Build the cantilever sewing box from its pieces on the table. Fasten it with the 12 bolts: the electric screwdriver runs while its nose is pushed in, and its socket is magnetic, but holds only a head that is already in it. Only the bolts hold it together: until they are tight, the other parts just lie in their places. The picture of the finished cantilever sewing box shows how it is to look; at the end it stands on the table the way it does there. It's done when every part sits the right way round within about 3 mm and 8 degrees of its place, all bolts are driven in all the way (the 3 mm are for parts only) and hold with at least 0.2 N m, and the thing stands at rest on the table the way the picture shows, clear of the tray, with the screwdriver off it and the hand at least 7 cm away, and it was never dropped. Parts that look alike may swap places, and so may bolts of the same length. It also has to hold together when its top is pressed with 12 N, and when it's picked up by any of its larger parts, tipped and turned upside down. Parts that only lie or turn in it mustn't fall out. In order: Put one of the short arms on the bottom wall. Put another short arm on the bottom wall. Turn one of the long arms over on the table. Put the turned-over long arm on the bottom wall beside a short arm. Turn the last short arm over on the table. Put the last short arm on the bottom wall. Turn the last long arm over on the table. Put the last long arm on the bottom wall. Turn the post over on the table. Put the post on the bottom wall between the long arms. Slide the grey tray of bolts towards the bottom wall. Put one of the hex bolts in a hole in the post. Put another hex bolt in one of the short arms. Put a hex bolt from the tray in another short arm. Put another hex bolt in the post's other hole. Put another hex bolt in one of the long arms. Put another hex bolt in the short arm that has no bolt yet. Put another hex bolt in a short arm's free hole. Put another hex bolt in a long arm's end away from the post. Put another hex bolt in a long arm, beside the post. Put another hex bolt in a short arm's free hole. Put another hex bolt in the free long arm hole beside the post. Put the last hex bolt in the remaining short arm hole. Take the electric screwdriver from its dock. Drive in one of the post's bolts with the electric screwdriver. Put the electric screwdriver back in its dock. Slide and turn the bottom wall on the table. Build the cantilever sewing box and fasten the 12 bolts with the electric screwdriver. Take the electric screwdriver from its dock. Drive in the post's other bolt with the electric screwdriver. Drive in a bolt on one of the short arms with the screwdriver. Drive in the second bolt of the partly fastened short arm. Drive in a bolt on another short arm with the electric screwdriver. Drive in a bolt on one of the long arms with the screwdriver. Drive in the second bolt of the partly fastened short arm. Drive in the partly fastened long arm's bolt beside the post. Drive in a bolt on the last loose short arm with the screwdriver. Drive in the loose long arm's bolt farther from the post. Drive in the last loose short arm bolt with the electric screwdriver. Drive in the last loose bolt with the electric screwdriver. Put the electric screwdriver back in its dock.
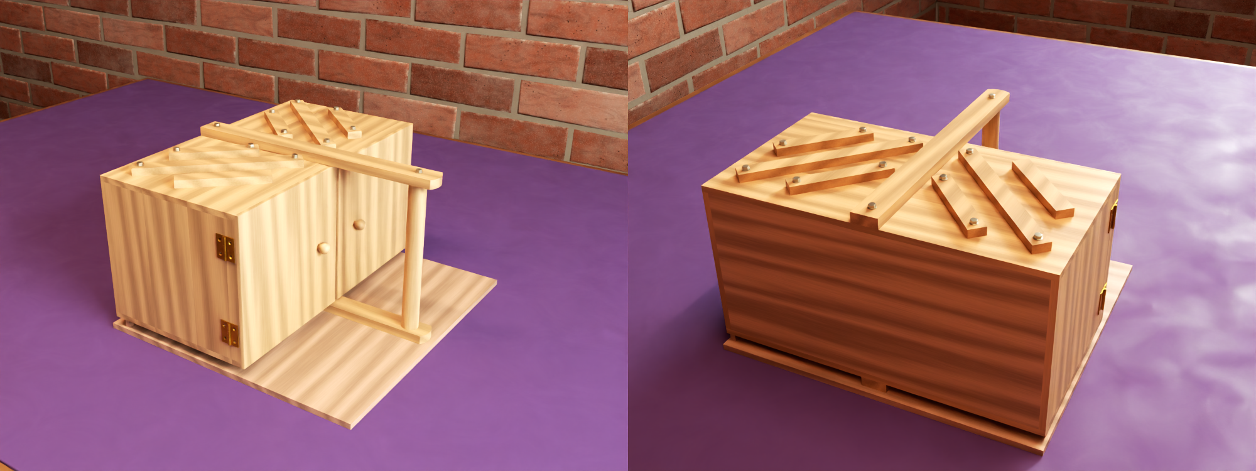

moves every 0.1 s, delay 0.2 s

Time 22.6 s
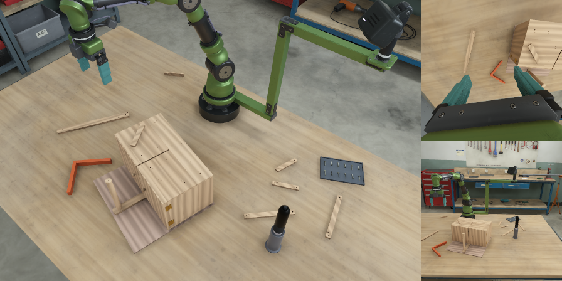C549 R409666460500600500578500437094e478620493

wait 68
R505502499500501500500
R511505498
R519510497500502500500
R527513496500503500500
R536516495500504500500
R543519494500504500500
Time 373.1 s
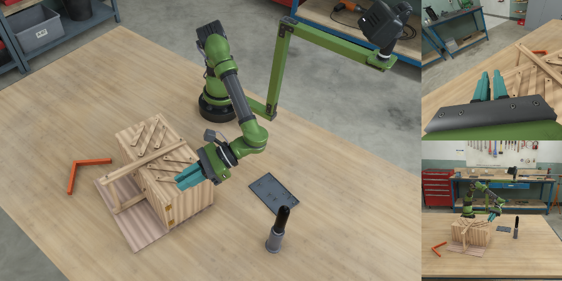C549 R481688374419547465461500592013e498631459

R548517506508488487500e497499501
R548518509508489487500
R548519512508490488500
R547520516509493488500
R546521518510495487500
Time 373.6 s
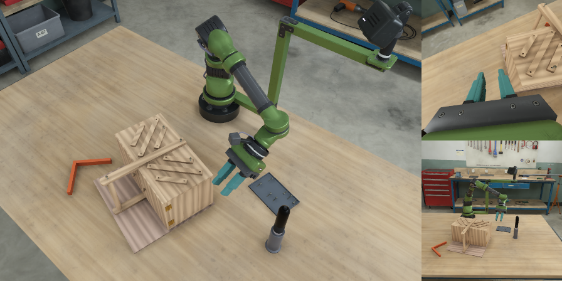C549 R508698378442569458441500581030e498630460

R545522519510498487500e501509488
R544523520511499487500
R542525521511500487500
R540527522511500486500
R539530523513500484500e494518483
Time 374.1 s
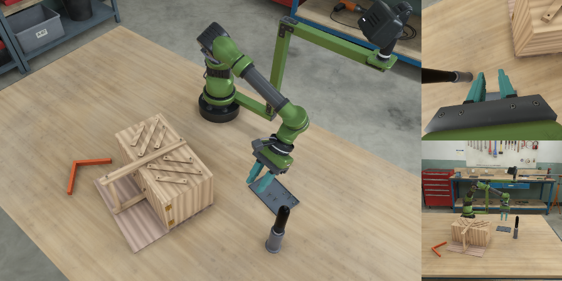C549 R532709388463588470436500577030e499635454

R536533523514500483500
R531536520513500484500
R525536516511500486500
R517533511509500489500
R510528506507500492500e491523486
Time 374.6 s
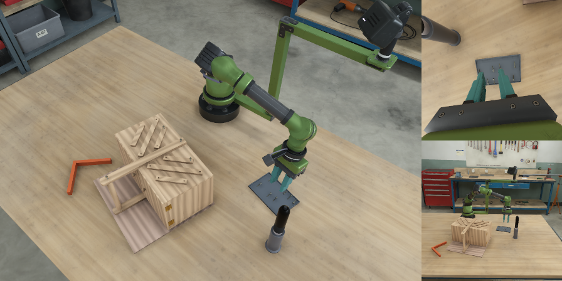C549 R552727400490599492436500577030e496646444

R505520503
R502511501501500498500
R500505501
hold
hold
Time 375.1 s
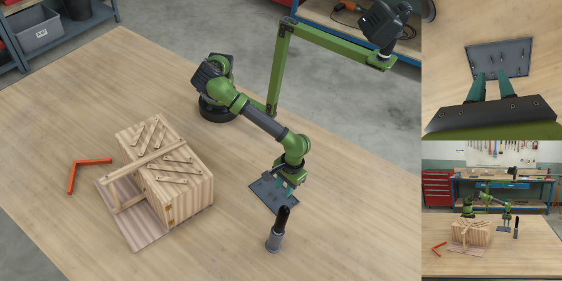C549 R556738402500600500436500577030e494653440

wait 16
R500500500500500500481
R500502500
R499505500
R499508500500499500500
R500510499
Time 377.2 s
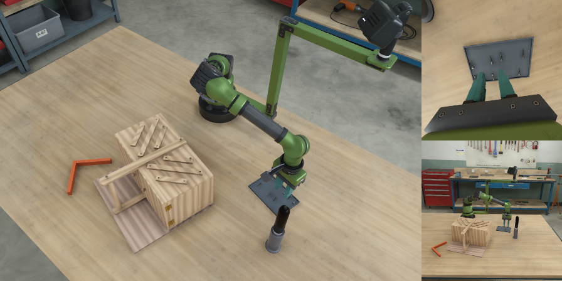C549 R555739402500600500436500577030e494654440

R501510500
R500507500
R500506500
R500506500
R500505500
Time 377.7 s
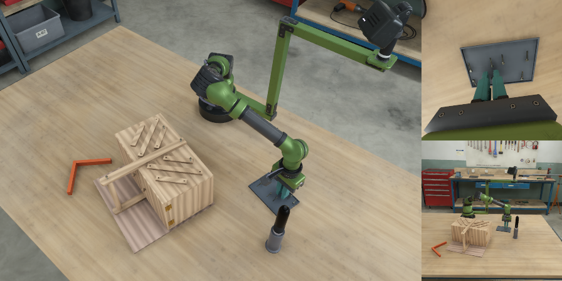C549 R555743402500600500435500576011e494656439

R500504500
hold
R500501500500500500489
hold
hold
hold
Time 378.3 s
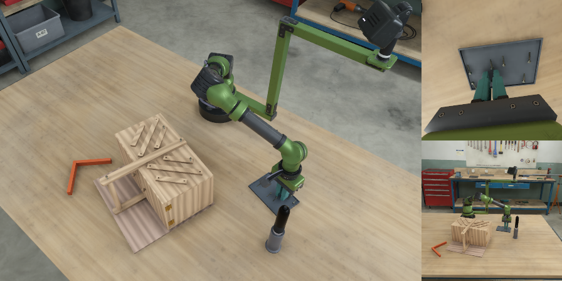C549 R555745402500600500435500576011e494656438

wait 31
R500499501
R498496501499500501500
R495492501498502503500
R490487502496504506500
R482482505493507509500e501479513
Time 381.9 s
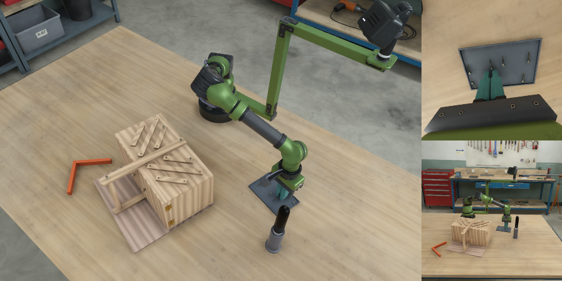C549 R555744402499600499436500577006e494655439

R474478507491509512500
R466475509491510514500
R460473512491511515500
R458472514492510515500
R459472514493509514500
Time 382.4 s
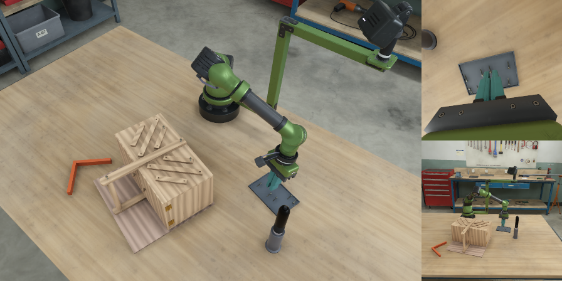C549 R541733406478597486448500585006e495639450

R460471514494509513500e500476529
R460471515495508513500
R460471515496508513500
R459471515496508512500
R458471514497507512500
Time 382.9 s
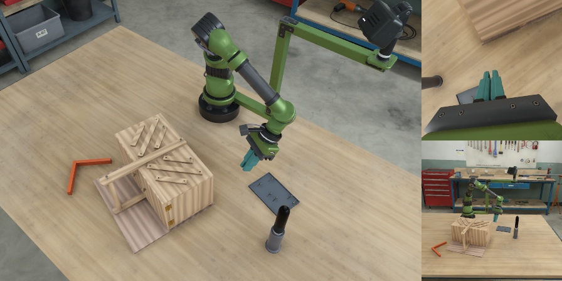C549 R519717414452586480463501593006e495625467

R458472514497507512500
R458473516497507512500
R457473517497508513500
R456474517498508513500
R457474516498508513500
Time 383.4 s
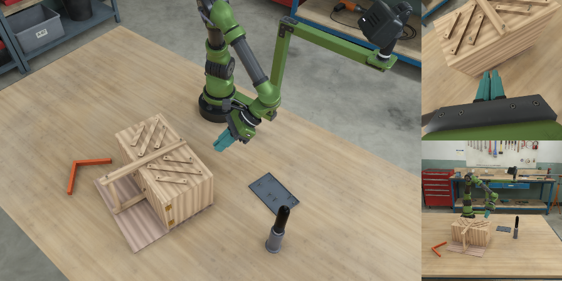C549 R496702422432572483476500597006e500617486

R457475516498508514500
R457476517498508515500
R455478518498509516500
R455482519499511517500
R457488518500512519500
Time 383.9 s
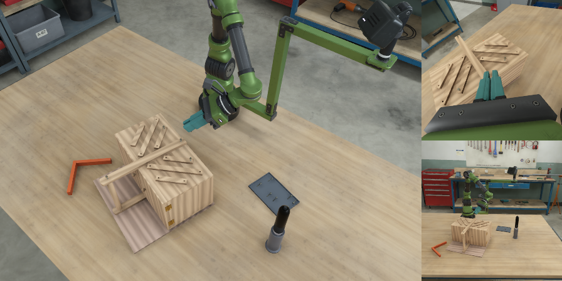C549 R473689431414551492491500600006e504615497

R462495516501511519500
R469504513501510518500e472510466
R478511510501508515500
R486516508501506510500
R493515504501503506500
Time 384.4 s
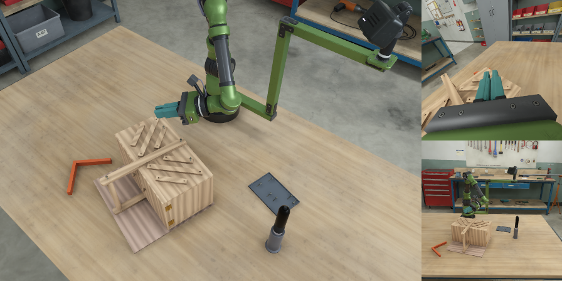C549 R453685439403523509509500600006e496617487

R498511501
R500506500500501501500
R500503500500501500500
hold
hold
